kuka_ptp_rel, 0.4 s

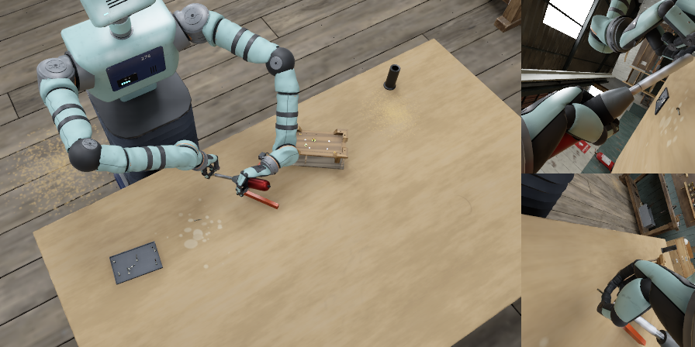R joints 100 29 -101 95 -91 36 131, 439 74 56, 28 -3 -96, -41 90 -15, 0, tips 15 35 90, 16 46 91, 6 38 53. L joints 88 52 -118 74 34 72 -2, 571 106 110, 33 -74 -58, 7 63 -77, 0, tips 12 -34 102, 18 -39 103, 5 -35 101. Torso joints 205. Base. Camera 1260 -231 1492, -44 27 -86, 51 86 0

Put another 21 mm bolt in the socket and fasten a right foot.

R: PTP_REL {A1 4.29, A2 -2.77, A3 -3.17, A4 0.29, A5 -6.29, A6 1.29, A7 10.99}
L: PTP_REL {A1 0.02, A2 -0.05, A3 0.00, A4 -0.03, A5 0.03, A6 -0.05, A7 0.04}
